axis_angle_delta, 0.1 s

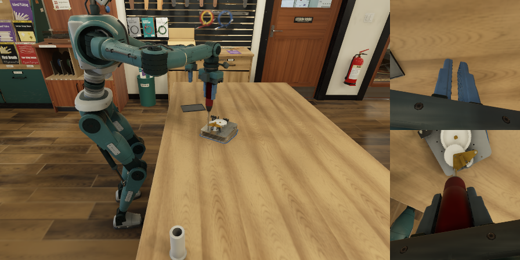R 507 -297 222, 0 0 -100, 53 -85 0, 36. L 539 260 124, 0 0 -100, 50 87 0, 10. Base. Camera 204 -1240 605, 21 84 -50, 97 -23 1

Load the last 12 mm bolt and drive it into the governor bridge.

right position: 0.0 0.0 -0.4; rotation: 0.96 0.25 0.12 0.2; gripper: 0.0
left position: 0.0 0.0 0.0; gripper: 1.0
base: 0.0 0.0 0.0
